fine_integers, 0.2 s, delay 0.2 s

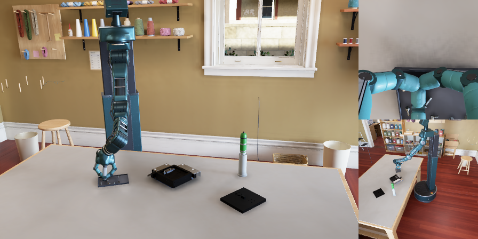R 508 -155 764, -9 -12 -99, 57 81 -15, 1, tips 0 -7 135, 8 5 136, -8 5 136. Base. Camera 2071 -161 1548, -92 24 -30, 26 97 -3
50757,-15494,76433,-9342,-29415,2180,66,0,-678,13464,820,473,13630,-835,482,13634,0,0,0

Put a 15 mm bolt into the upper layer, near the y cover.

50782,-15507,77008,-9342,-29422,2209,30,0,-521,13433,417,230,13330,-420,231,13276,1,0,3
